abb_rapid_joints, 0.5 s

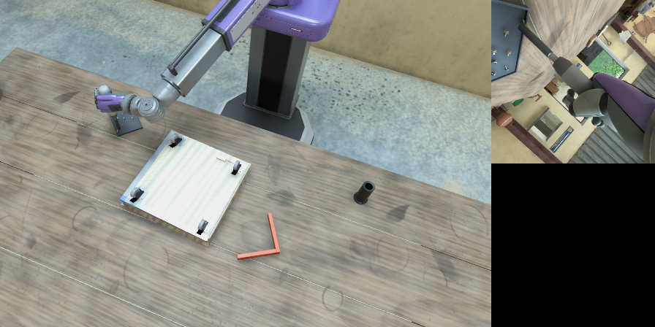R joints 19 71 196 -87 -72 11, 607 -429 159, -65 -76 -5, 76 -63 -19, 0, tips 35 66 102, 19 33 74, 6 29 74, -9 26 69, -20 27 71. Torso joints 690. Base. Camera 1275 283 1107, -51 -14 -85, -35 94 5
MoveAbsJ [19.1,70.7,195.7,-86.6,-72.3,10.8], vmax, fine, tool0;
g_MoveTo 0.0;
Set_thumb [35.4,65.6,101.8];
Set_index [18.7,32.6,74.4];
Set_middle [5.6,29.1,73.7];
Set_ring [-8.9,25.7,69.3];
Set_little [-19.7,27.4,70.9];
Set_torso [690.0];
Set_base [0.0,0.0,0.0];

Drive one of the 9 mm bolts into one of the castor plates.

MoveAbsJ [19.1,71.0,199.1,-86.4,-72.3,10.8], vmax, fine, tool0;
g_MoveTo 0.2;
Set_thumb [34.5,69.2,99.6];
Set_index [19.1,31.8,73.0];
Set_middle [5.4,29.0,74.3];
Set_ring [-9.3,28.7,53.3];
Set_little [-17.6,26.4,47.9];
